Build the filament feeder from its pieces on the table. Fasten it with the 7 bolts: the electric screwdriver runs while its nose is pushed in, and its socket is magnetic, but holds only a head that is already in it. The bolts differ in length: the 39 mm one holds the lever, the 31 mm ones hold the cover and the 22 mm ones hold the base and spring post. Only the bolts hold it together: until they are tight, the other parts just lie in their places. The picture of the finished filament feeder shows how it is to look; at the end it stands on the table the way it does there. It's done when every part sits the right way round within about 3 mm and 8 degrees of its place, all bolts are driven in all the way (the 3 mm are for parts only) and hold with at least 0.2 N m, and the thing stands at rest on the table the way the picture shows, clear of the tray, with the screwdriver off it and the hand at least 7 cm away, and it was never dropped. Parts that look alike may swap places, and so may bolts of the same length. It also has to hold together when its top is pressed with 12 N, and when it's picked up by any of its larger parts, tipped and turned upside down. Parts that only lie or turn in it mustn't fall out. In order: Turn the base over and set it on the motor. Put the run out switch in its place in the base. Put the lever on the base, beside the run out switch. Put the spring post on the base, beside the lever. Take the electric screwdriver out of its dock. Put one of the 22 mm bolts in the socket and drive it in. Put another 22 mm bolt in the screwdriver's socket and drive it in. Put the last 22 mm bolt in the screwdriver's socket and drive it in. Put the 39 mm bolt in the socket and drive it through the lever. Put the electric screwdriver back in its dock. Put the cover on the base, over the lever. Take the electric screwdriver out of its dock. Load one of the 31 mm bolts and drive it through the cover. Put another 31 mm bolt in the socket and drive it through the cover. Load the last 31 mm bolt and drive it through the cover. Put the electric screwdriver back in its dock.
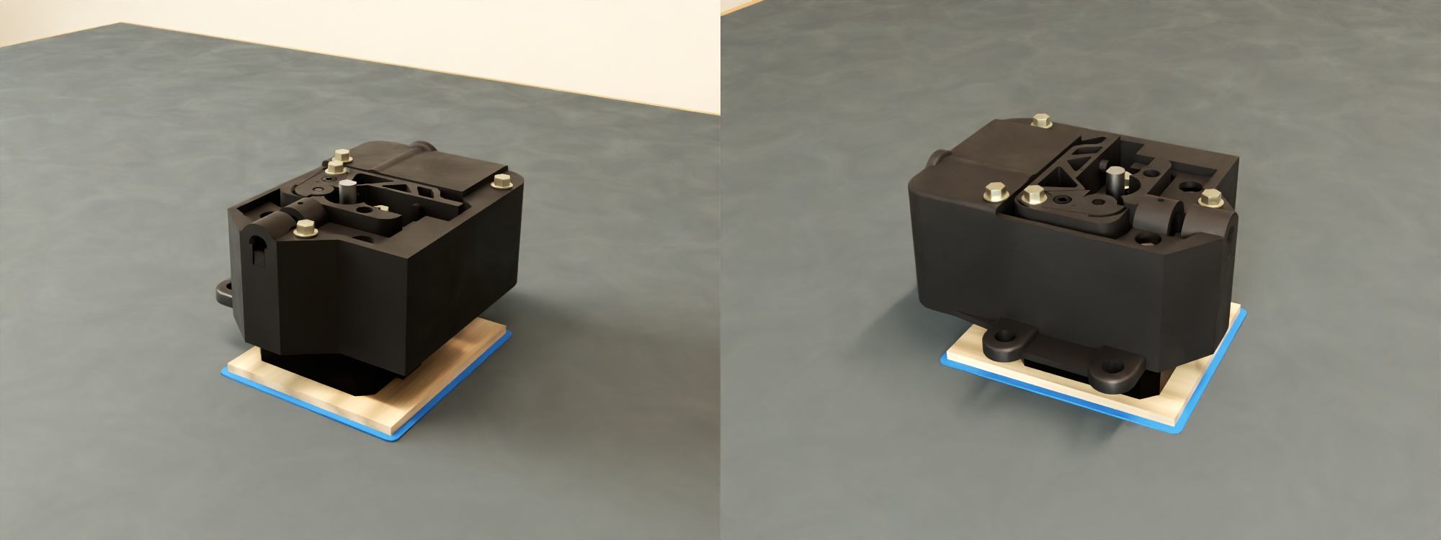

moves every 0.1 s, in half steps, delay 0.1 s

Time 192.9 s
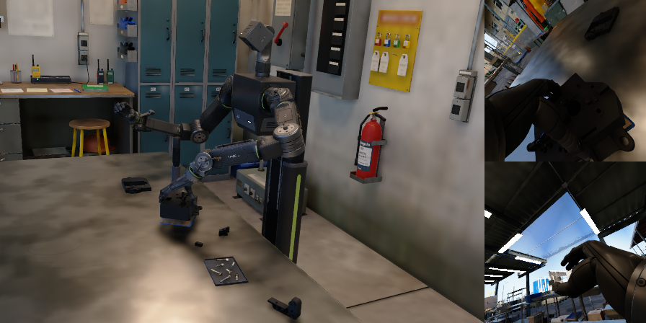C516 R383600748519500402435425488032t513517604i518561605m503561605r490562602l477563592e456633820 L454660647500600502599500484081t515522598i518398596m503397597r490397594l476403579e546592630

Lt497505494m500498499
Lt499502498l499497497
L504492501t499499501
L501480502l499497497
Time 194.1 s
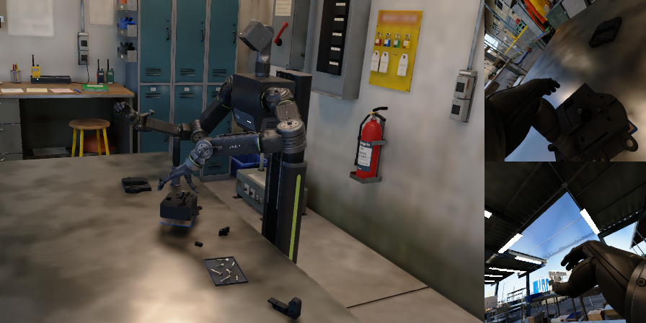C516 R383600748519500402435425488032t513517604i518561605m503561605r490562602l477563592e456633820 L454649647500600501599500485081t512528593i518394593m503394595r490394592l475398573e549588630

L500498502
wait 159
E508500
E531498
E564495
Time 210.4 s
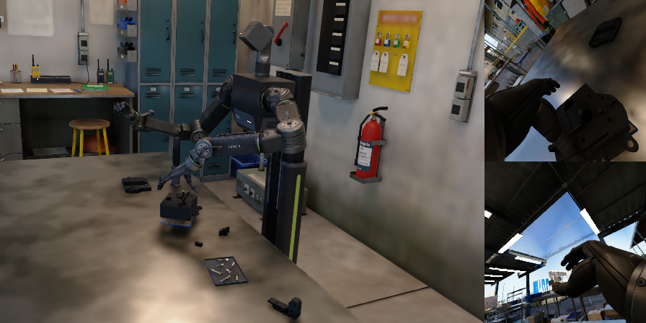C516 R383600748519500402435425488032t513517604i518561605m503561605r490562602l477563592e456633820 L454649647500600501599500485081t512528593i518394593m503394595r490394592l475398573e548588630

E597492
E621490
E631490
E625490
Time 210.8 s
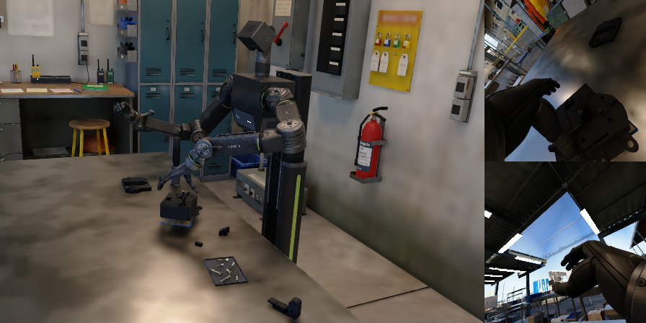C516 R383600748519500402435425488032t513517604i518561605m503561605r490562602l477563592e456633820 L454649647500600501599500485081t512528593i518394593m503394595r490394592l475398573e548588630

E603492
E568495
hold
L503498501
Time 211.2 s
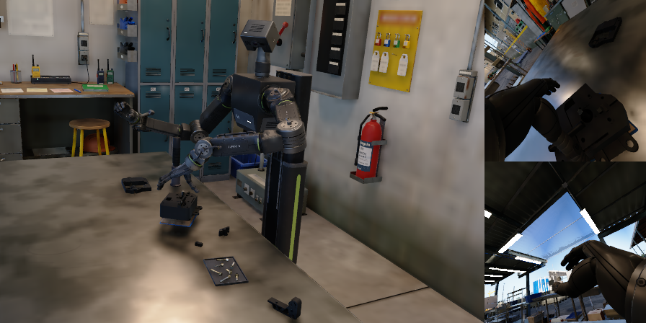C516 R383600748519500402435425488032t513517604i518561605m503561605r490562602l477563592e456633820 L454649647500600501599500485081t512528593i518394593m503394595r490394592l475398573e548588630

hold
hold
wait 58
R501496502
R504480503 L503486492500498504500
